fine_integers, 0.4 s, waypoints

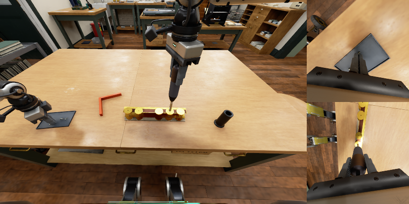R 415 -79 253, 0 0 -100, 95 31 0, 37. L 386 501 15, 0 1 -100, 76 65 0, 2. Base. Head 0 48. Camera 119 0 458, 67 0 -74, 0 -100 0
41535,-7857,25316,18481,25371,-3,3674,38621,50060,1516,-13167,-28449,-44,167,0,0,0,-16,8379

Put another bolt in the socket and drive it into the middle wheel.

41476,-7860,25707,18476,25362,-3,2680,38514,50055,2215,-13170,-28457,-51,0,0,3,-3,4,8380
